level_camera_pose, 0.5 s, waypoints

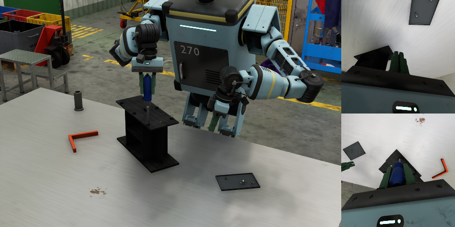R -80 635 1549, -1 99 -14, -100 0 1, 29. L 160 770 1518, -28 96 2, -7 0 -100, 2. Base. Camera 966, 0 42 91, 100 -1 0
R480659637499599486400500501029 L540692630472596502493500400002 B500500500

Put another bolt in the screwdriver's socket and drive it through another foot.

R480660637500599487400500501000 L512684641434574514481501402003
